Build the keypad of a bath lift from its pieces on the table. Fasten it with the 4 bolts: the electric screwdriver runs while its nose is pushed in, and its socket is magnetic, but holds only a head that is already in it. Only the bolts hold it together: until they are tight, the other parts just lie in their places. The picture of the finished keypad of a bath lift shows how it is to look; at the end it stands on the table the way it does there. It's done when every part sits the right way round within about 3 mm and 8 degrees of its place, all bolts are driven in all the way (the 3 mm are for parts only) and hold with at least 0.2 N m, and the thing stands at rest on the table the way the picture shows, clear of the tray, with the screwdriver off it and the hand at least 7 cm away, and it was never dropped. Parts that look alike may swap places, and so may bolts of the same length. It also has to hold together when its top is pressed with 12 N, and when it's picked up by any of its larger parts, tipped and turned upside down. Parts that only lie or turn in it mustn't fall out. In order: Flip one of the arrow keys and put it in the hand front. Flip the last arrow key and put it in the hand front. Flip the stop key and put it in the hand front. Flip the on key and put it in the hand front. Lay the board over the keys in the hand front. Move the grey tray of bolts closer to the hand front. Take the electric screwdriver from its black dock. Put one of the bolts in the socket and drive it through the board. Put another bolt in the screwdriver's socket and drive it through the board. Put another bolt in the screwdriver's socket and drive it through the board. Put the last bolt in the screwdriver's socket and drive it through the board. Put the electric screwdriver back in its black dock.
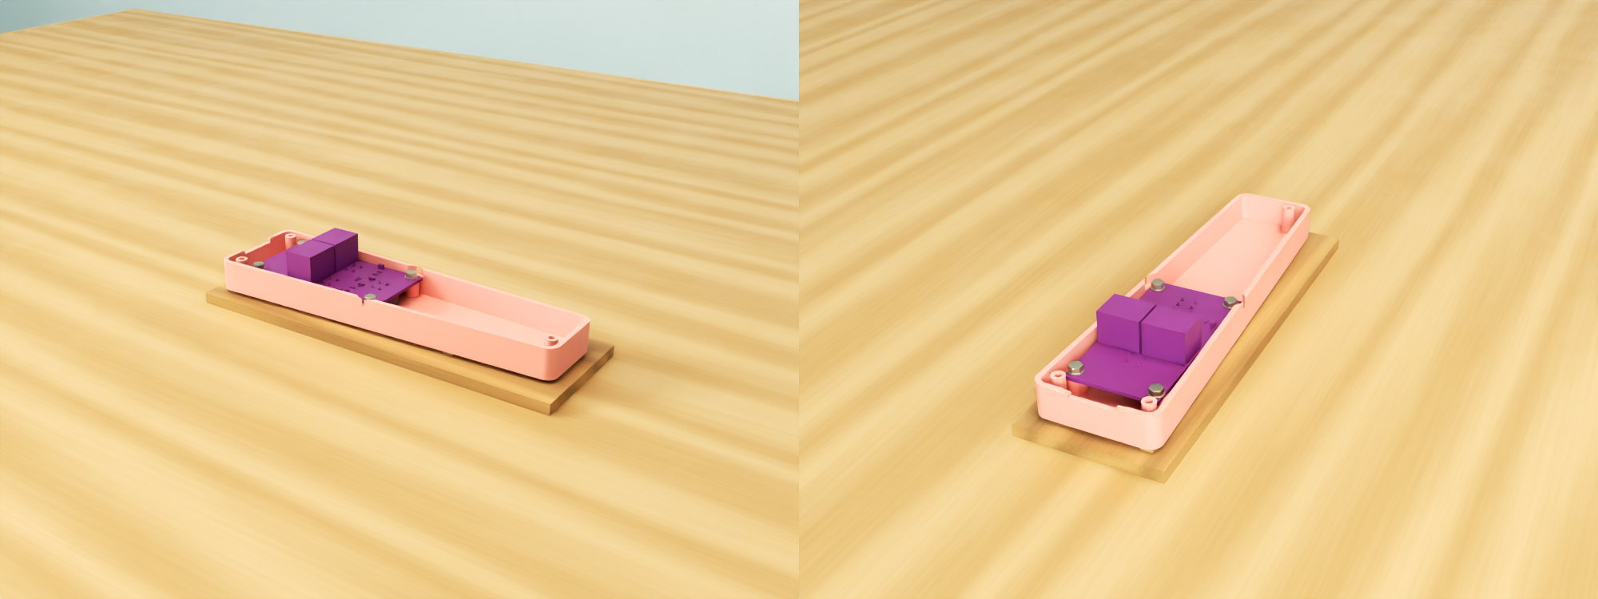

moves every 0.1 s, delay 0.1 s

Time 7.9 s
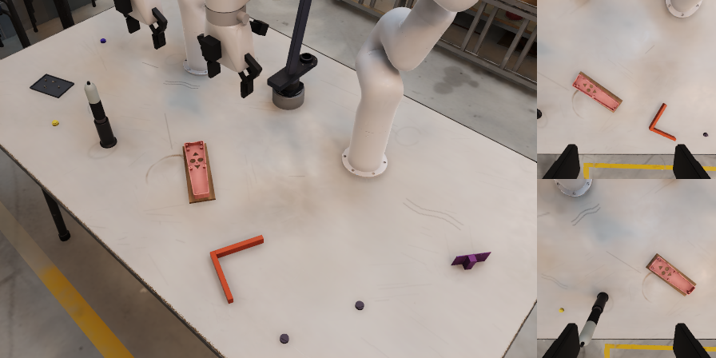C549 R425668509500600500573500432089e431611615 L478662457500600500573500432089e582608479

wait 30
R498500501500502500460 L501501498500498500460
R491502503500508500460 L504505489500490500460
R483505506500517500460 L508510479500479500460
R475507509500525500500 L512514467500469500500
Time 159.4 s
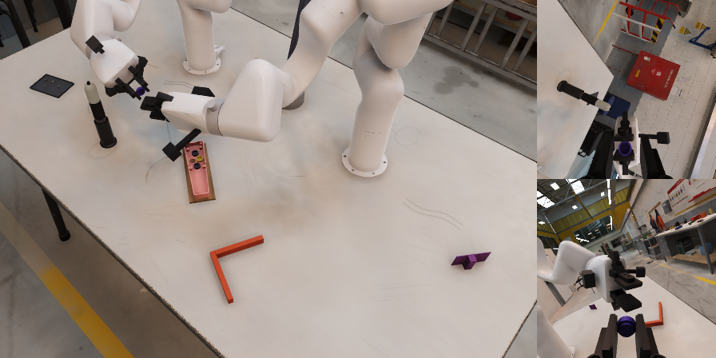C549 R426674466561501421428543445018e438608584 L435673452411521541466409475028e565607475

R508499488
hold
hold
hold
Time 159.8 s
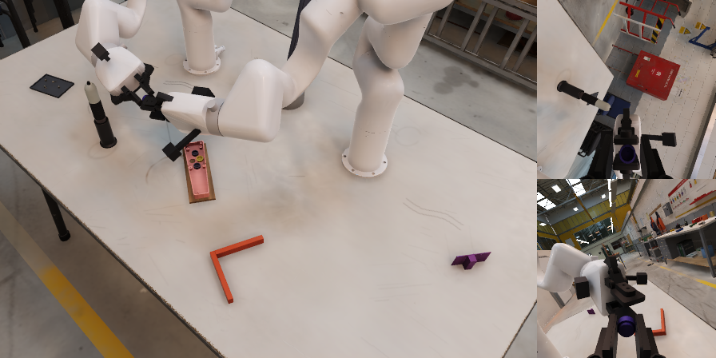C549 R430673460561500420428542445018e437608581 L435673452411521541467409475028e565607475

R500501500
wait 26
L499500502
L497499504
L495499506
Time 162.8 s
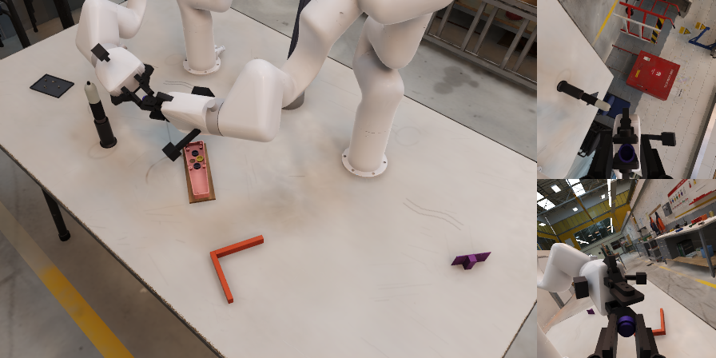C549 R430673460561500420428542445018e437608581 L435673453411521541466409475028e565607476

L495500505
L497501504
L498500503
hold
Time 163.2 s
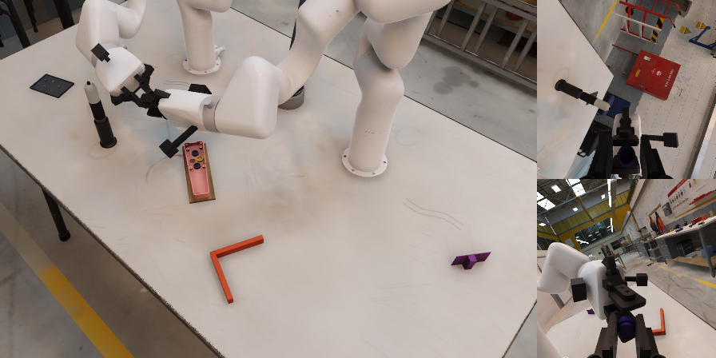C549 R430673460561500420428542445018e437608581 L433673454411521541467409475028e564607476

L499500501500501499500
L500500500500500499483
L500500500500500500500
hold
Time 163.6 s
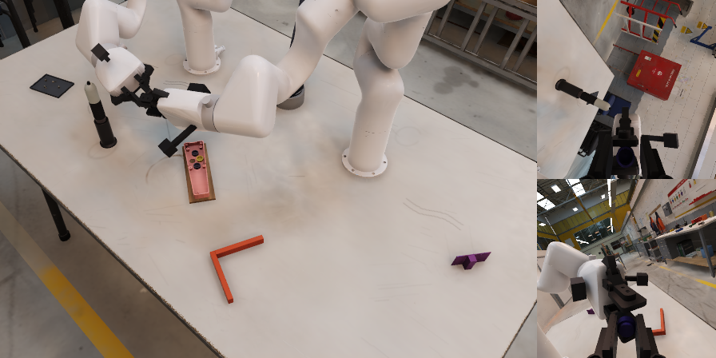C549 R430673460561500420428542445018e437608581 L433673454412522541466410475027e564607476

hold
hold
hold
hold
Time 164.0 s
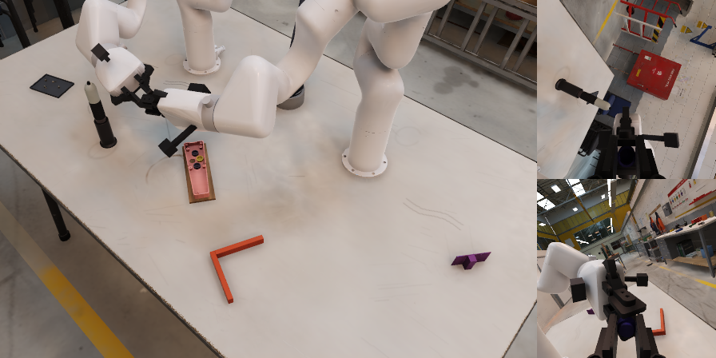C549 R430673460561500420428542445018e437608581 L433673455412522542466409475018e564607476

L500500499500500500490
hold
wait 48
R500500501500500500515
R500500501500500500510
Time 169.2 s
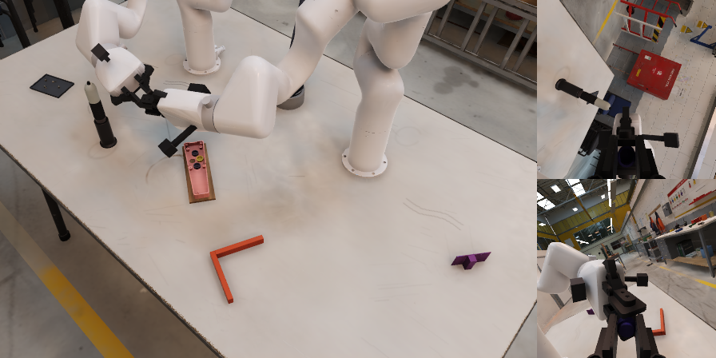C549 R430673460560500420428542445018e437608581 L433673455412522542466409475018e564607476

hold
hold
hold
R496500504 L504501496498501499500
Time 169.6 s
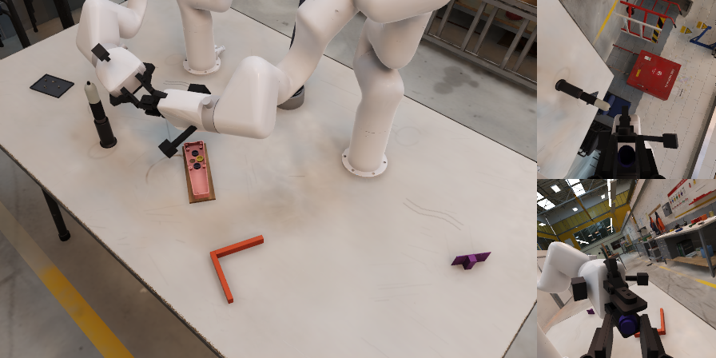C549 R430673461560500420428542445029e437608581 L433673454412522542466409475018e564607476

R490500512 L511504488495502497500
R482498520502500501500 L508512491486505492500
R477495526505500502500 L497522507476510486500
R472491528509500503500 L487527521469515484500
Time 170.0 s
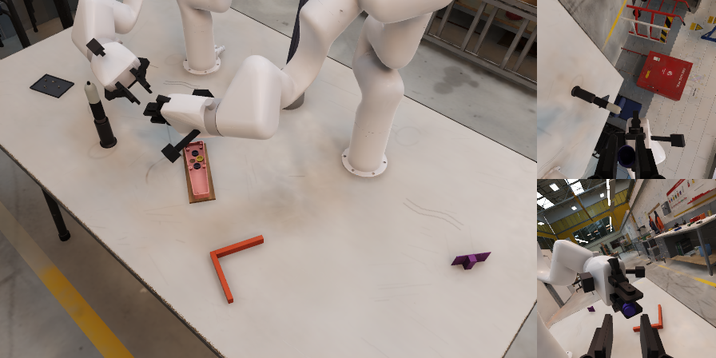C549 R425673466560502420427543446029e438608583 L436677451416534542458410489018e565607476

R469489528513500505500 L487527521466518486500
R470486526515500507500 L491524518467521490500
R470486526517501508500 L494520517469525493500
R468487527519501508500 L497520515470528495500
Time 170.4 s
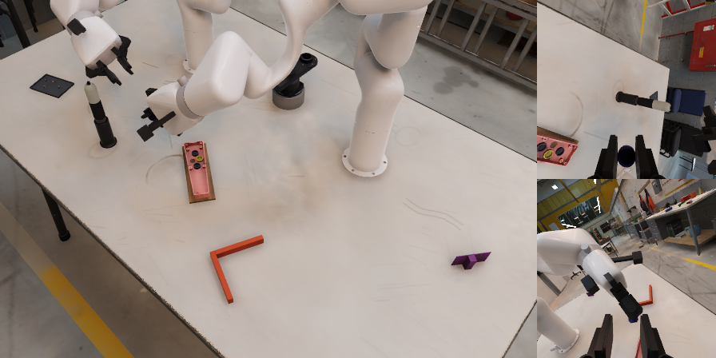C549 R413669478559521422424547455029e441607594 L431688460436567539448426543018e558607477

R468490527520501508500 L499518513473530497500
R467495529520502509500 L501519513475533497500
R466498530520502509500 L502518513477534497500
R467502529519502509500 L503516509479534498500
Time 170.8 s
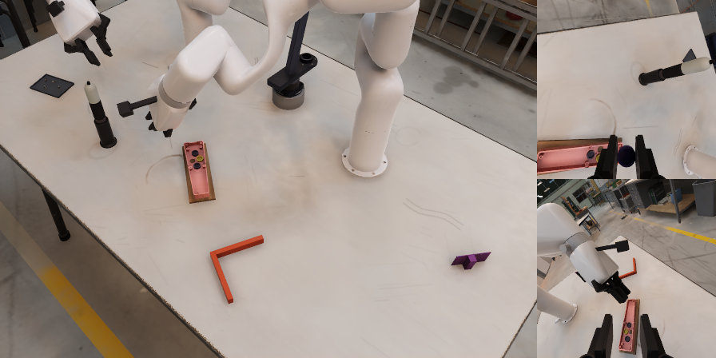C549 R400665491553548430417548471029e445607600 L431696465456583533477454585018e552608477

R467506528519503509500 L503515509482536498500
R467510529519503510500 L504515508484538499500
R467513528519503509500 L505516507485538499500
R469516527518503509500 L505515507487538499500
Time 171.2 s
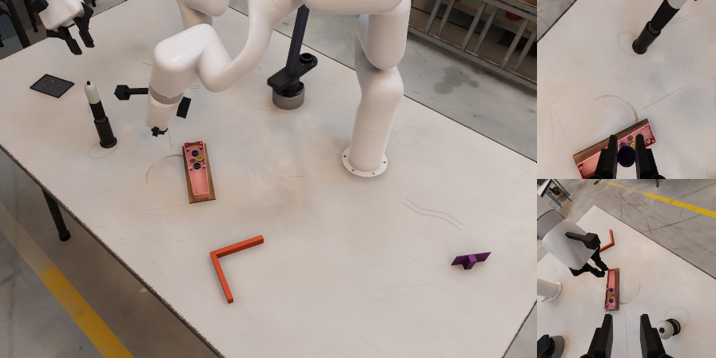C549 R384669504541574446410542489029e445607599 L433703469476593528532480593018e544610477

R469519526518504509500 L505514508489539498500
R470522524517504509500 L506514507491540498500
R472523522516504509500 L506513506493539498500
R472526522515504510500 L507513507494540498500
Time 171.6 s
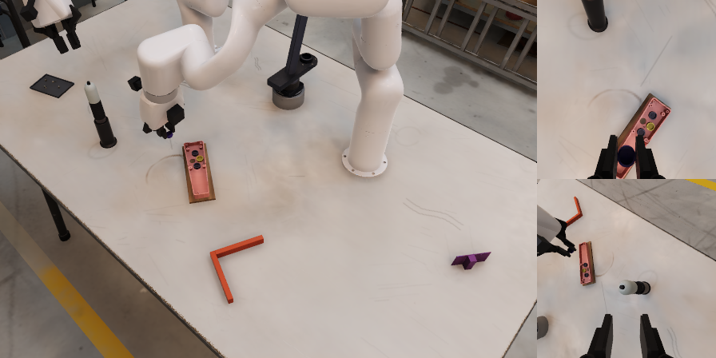C549 R371678515528589463405531504029e443607596 L435709472494597523578490562018e538612477

R474527521514503509500 L507513507496540498500
R474529522514504509500 L507513507498540498500
R476531521514504509500 L507513506499540497500e485507503
R477529519512503508500 L507512506500540498500
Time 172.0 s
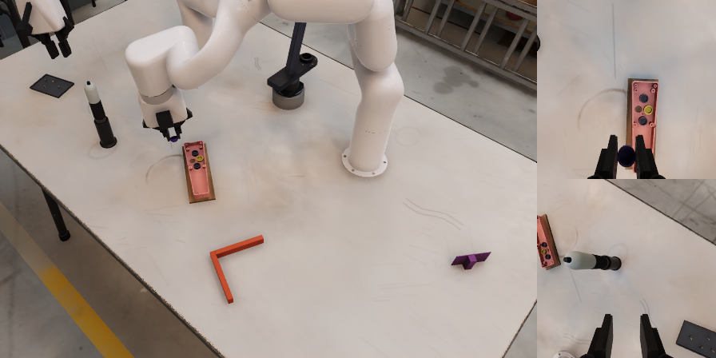C549 R361689525514597480403517515029e440607593 L439714475509598519599490509018e532615477

R479528519512503508500 L507512506502541498500
R481523516510503508500 L509513505504540497500
R484521513509502507500 L508512505505540497500
R487518511507502505500 L508512506507540496500
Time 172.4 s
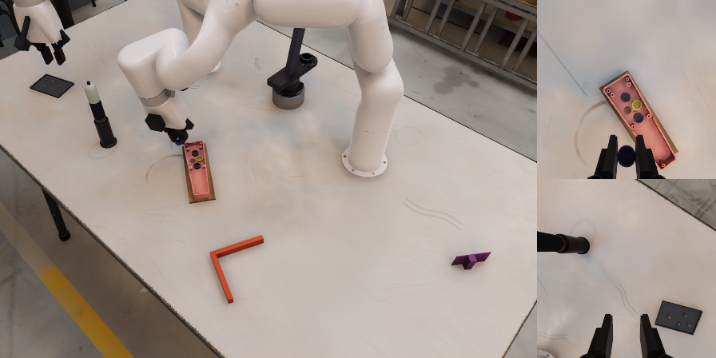C549 R352699532504600495402505520029e437607589 L442720477522597514586488451018e526618477

R491514508505502504500 L509512506508540496500
R494508505503501503500 L509512504509539496500
R498504502 L508512506510539495500
L508517505510534495500
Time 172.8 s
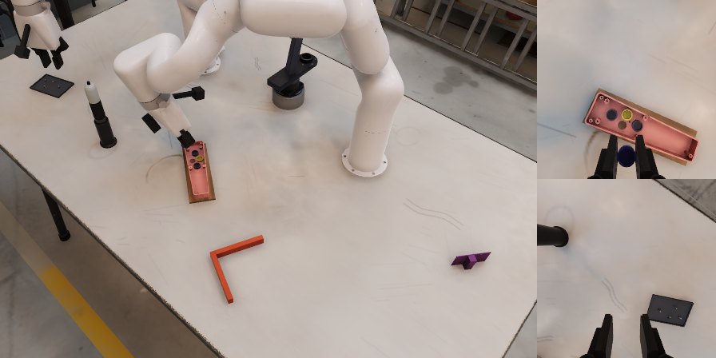C549 R350703535500600500402500522029e435607588 L445724479533594511551492414018e522621476

L506522504509526496500
R500500500 L504525501506515497500
L501523501502507499500e490509502
L500515500
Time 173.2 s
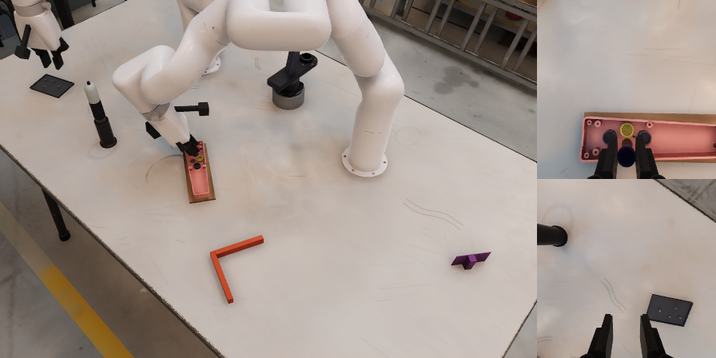C549 R350703535500600500402500522029e436607588 L447734480542591508519500402018e515627475

hold
L500501499
hold
hold
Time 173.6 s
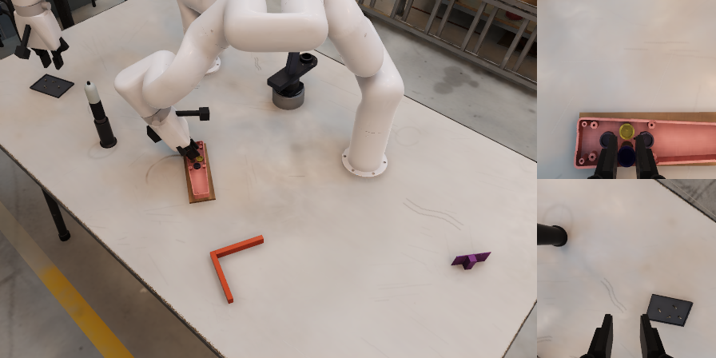C549 R350703535500600500402500522029e436607588 L447736480541591507519499402018e515627475

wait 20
L500502500
L500506500
L501508500
L501508499
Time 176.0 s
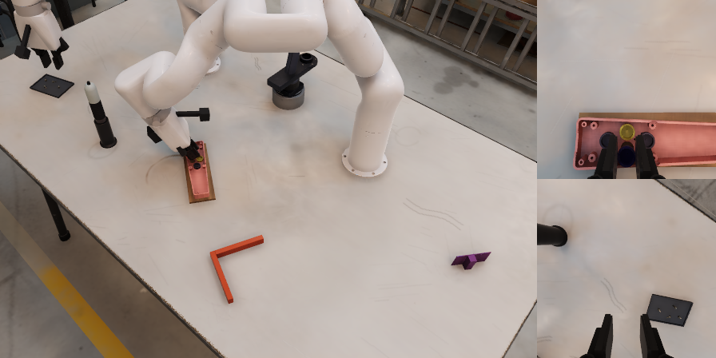C549 R350703535500600500402500522029e435607588 L447737480541591507519499402018e514627475

L500506499
L500505499
L500503500
L500502500
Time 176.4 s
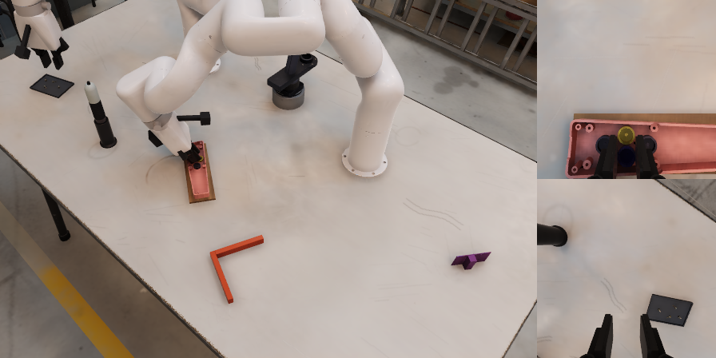C549 R350703535500600500402500522029e435607588 L448740480541591508519499402018e513628475

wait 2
L501501501
L502501501
L501501501501500498500
L500501500502500495500
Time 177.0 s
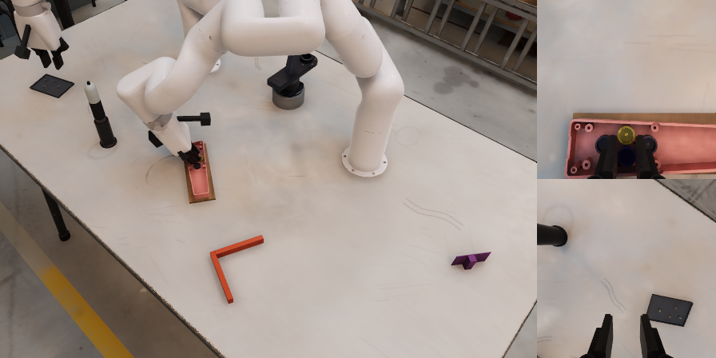C549 R350703535500600500402500522029e435607588 L448740480541591507519499402018e514628475

L499502500502500493500
L499502500501500494500
hold
L500502500500500499500
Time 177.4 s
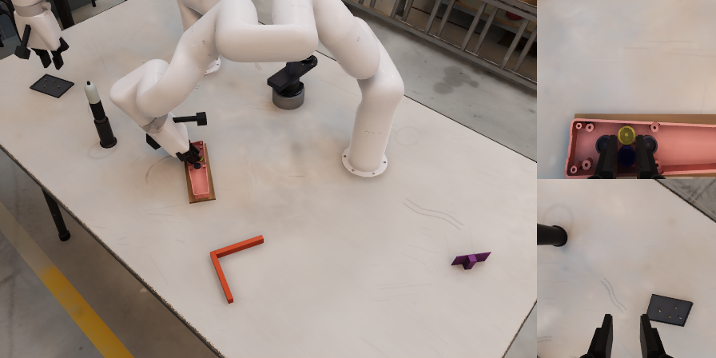C549 R350703535500600500402500522029e436607588 L447740480548587509519500402018e510632474

hold
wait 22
L500502500500500500514
L500502500500500500505
hold
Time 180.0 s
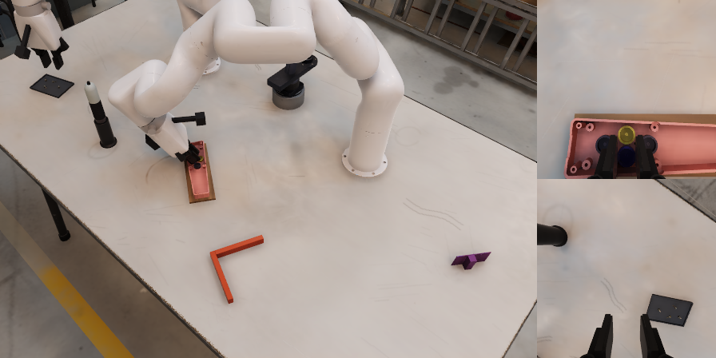C549 R350703535500600500402500522029e435607588 L447740480549587509519500402018e509633474

hold
hold
L502502500
hold
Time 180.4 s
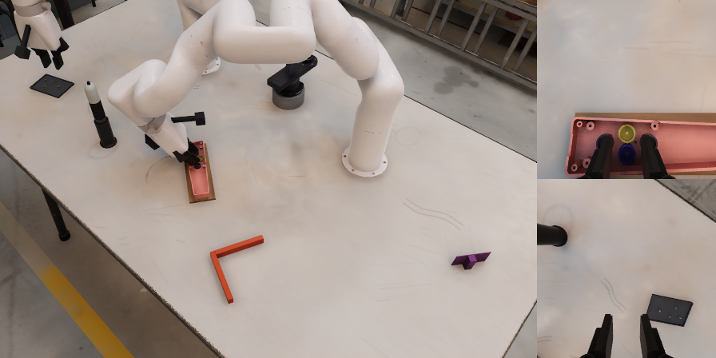C549 R350703535500600500402500522029e435607588 L447740480549587509519500402032e509633474

hold
hold
hold
L501497500500500500500
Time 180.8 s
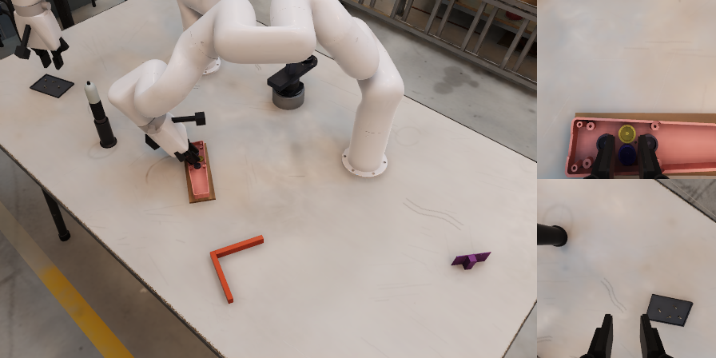C549 R350703535500600500402500522029e435607588 L447740480548587509519500402023e509633474

L501488499499500502500
L500482499498500508500
L497482500496500520500
L498488500495500526500
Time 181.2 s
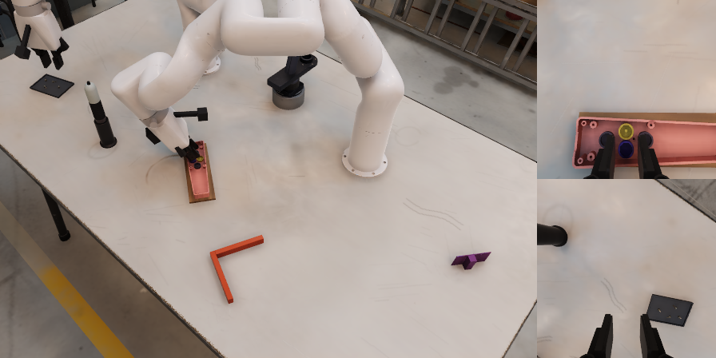C549 R350703535500600500402500522029e435607588 L447735480541591508519500402023e513629474

L499491500495500527500
L499493499496500523500
L499495500497500517500
L500496500497500512500
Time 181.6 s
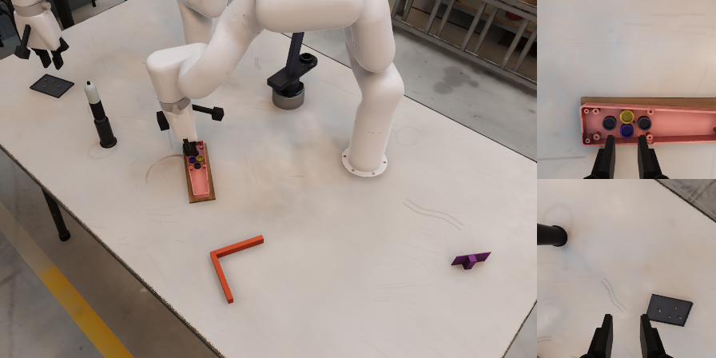C549 R350703535500600500402500522029e435607588 L446732480506600501519500402023e533614477

hold
hold
L499500499500500501500
hold
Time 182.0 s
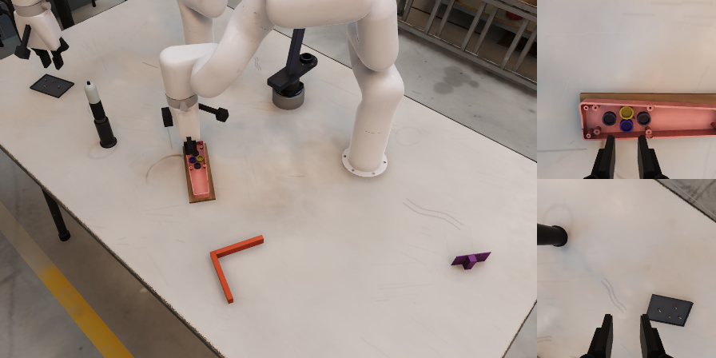C549 R350703535500600500402500522029e436607588 L447731480500600500519500402023e535613478

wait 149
L500500500500500500507
L503493499500497500500
L508483496501493500500
L519478490501484500500
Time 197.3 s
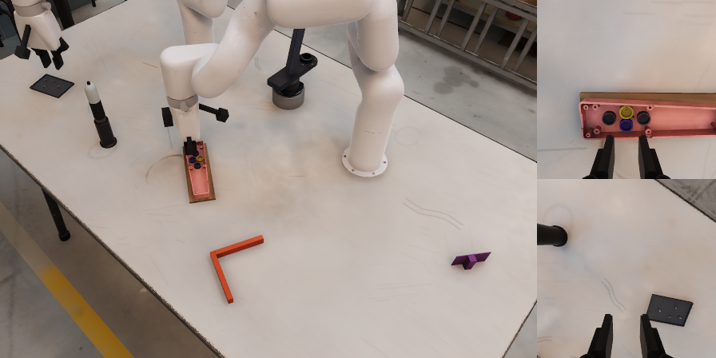C549 R350703535500600500402500522029e436607588 L448729480500600500522500402031e538612478

L534483482502474499500
L544488478503467499500
L546488476503464500500
L547489477503463499500
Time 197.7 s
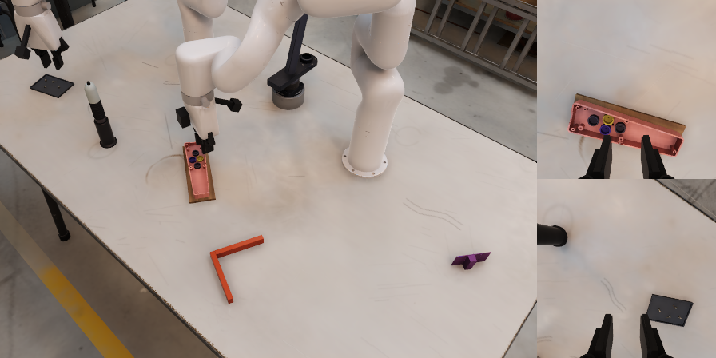C549 R350703535500600500402500522029e435607588 L459723473500600502552502415030e551608479

L547489476503463498500
L546490477503464498500
L548490478504463497500
L547492479504464497500
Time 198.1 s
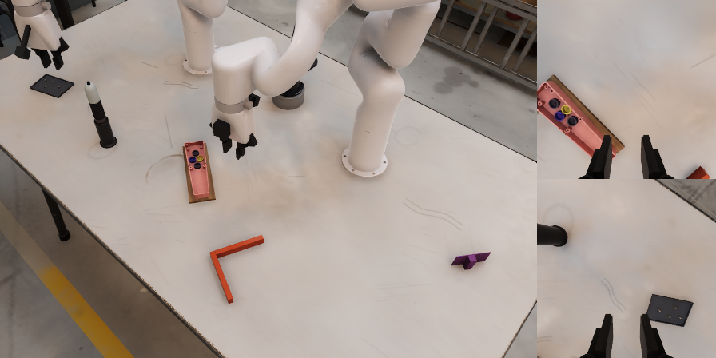C549 R350703535500600500402500522029e435607588 L479718463498600506589504455030e571607483

L548492477503464496500e540510516
L548494476503464496500
L548494474503463496500
L547495475504464495500
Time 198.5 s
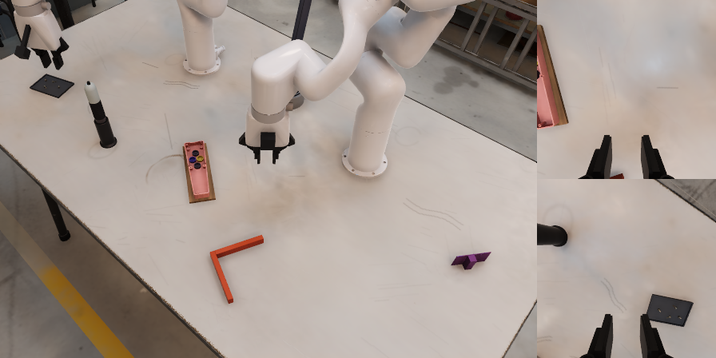C549 R350703535500600500402500522029e435607588 L499715454498599511600502507030e589611490

L547495475504463494500
L547496475504464494500
L547497475503464494500
L547498476503464493500
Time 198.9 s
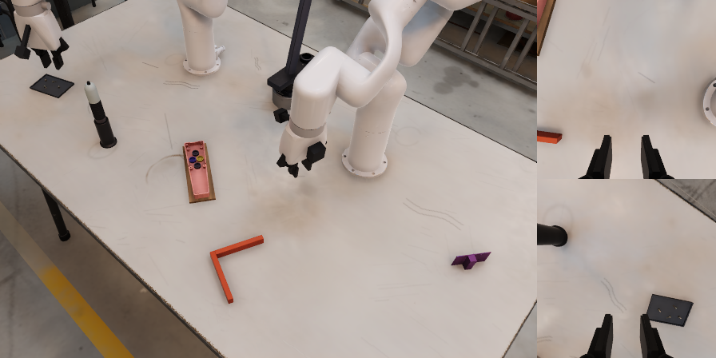C549 R350703535500600500402500522029e435607588 L519713443497599515582494557030e595616502

L549498475504463492500
L550497474504463492500
L550498474504463492500
L549499474503464492500
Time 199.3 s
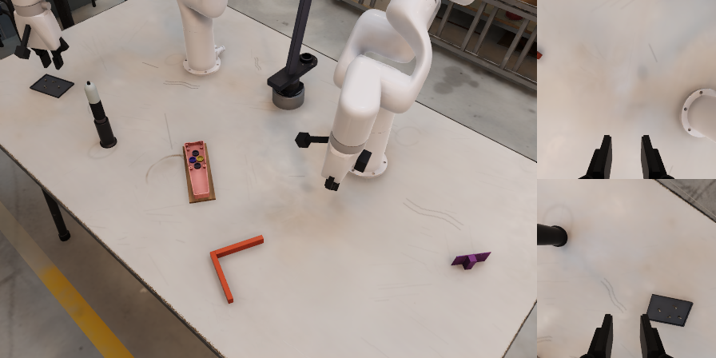C549 R350703535500600500402500522029e436607588 L539712433497598520540483590030e590617510

L549501473503464491500
L549502475504464490500
L549502475504464490500
L548502475504465490500
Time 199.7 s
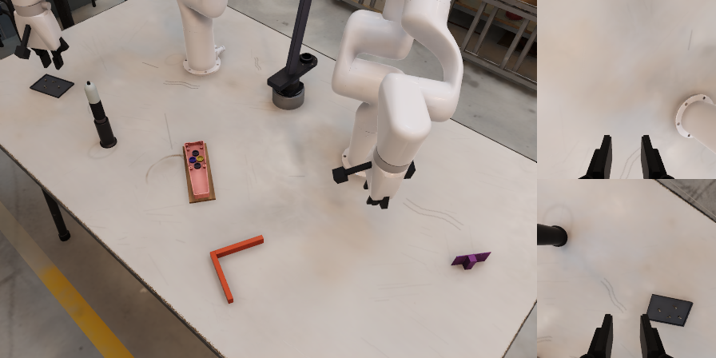C549 R350703535500600500402500522029e436607588 L559713423496597523486476596030e580613506

L548504474504464490500
L548505474504464490500
L548506475503465490500
L549506475503465489500
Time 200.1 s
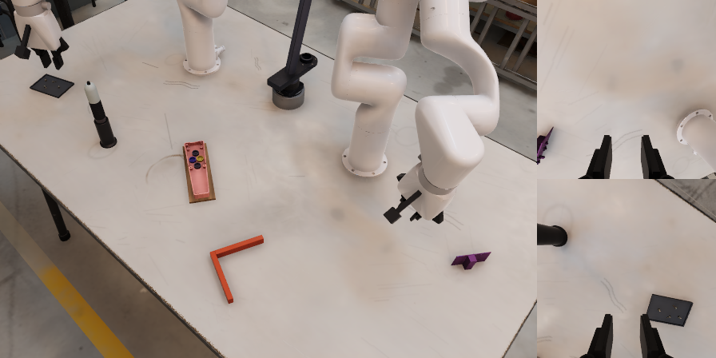C549 R350703535500600500402500522029e436607588 L579714412496596528437476574030e573608491

L547508476504466489500
L546509475504466489500
L547510476504465488500
L542508479504469489500
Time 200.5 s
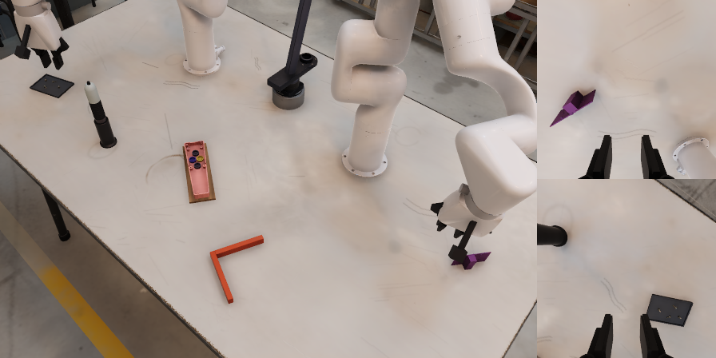C549 R350703535500600500402500522029e436607588 L599717402495595531406485531030e570607471

L537507483503473490500
L527509487502480493500
L515513493501489496500
L505512497500496498500
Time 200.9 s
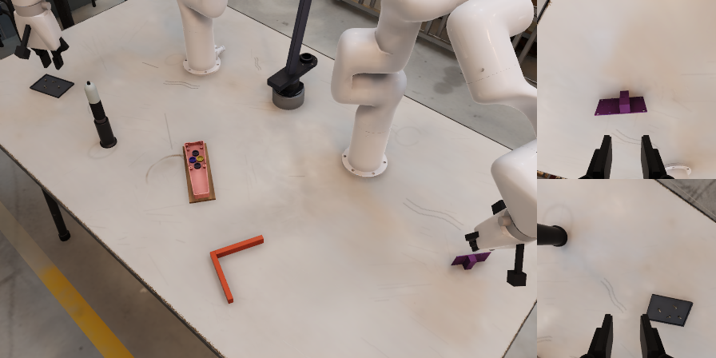C549 R350703535500600500402500522029e436607588 L615721394495594534400498491030e571612455

L501506499
hold
hold
hold
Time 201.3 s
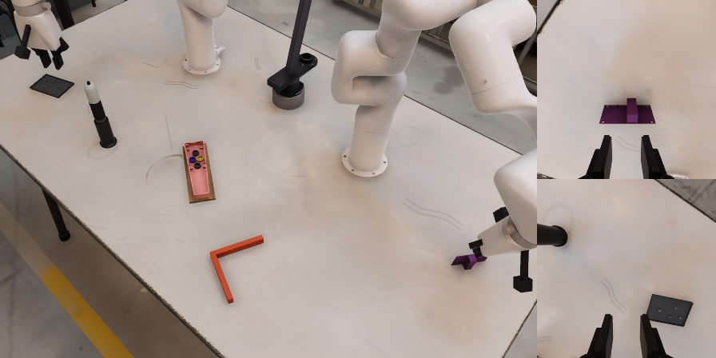C549 R350703535500600500402500522029e435607588 L616724393496594534401500487030e571613452

hold
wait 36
L500501499501500500503
L499507494507500501503
L498516488514500502503
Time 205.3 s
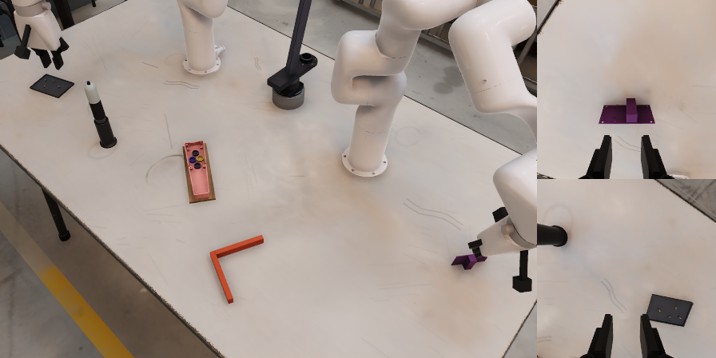C549 R350703535500600500402500522029e436607588 L616724393496594535401500487030e571614449

L496522486519500503503
L498523488518500502494
L498524494514500502500
L498523502509500501500
